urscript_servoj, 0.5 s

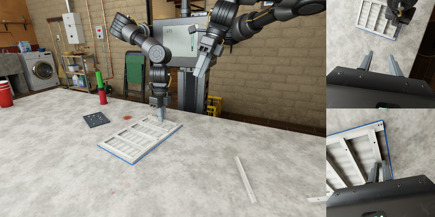R joints 99 -14 -120 84 -59 12 -74, 469 62 24, 0 0 -100, -99 13 0, 11. L joints 114 50 -93 128 -74 8 80, 480 235 249, 28 -28 -92, -96 0 -29, 44. Torso joints 656. Base. Camera 1094 434 388, -79 -46 -40, -49 87 -3
servoj([1.7217, -0.2386, -2.0922, 1.4617, -1.0292, 0.2110, -1.2895]) # right
rq_move(230) # right
servoj([1.9810, 0.8765, -1.6191, 2.2337, -1.2839, 0.1413, 1.3898]) # left
rq_move(154) # left
set_torso([0.656])
set_base([0.000, 0.000, 0.0000])

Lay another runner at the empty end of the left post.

servoj([1.7316, -0.2328, -2.0849, 1.4724, -1.0350, 0.2145, -1.2818]) # right
rq_move(195) # right
